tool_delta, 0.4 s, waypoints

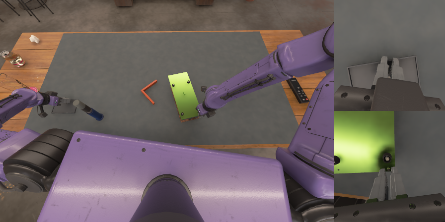R 195 641 229, 0 100 0, 93 0 37, 11. L -647 710 351, 13 91 40, 95 0 -31, 11. Base. Camera 730, 0 93 36, 100 0 0

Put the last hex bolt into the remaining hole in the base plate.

R500500499500501500500 L500500500500500501489 B500500500
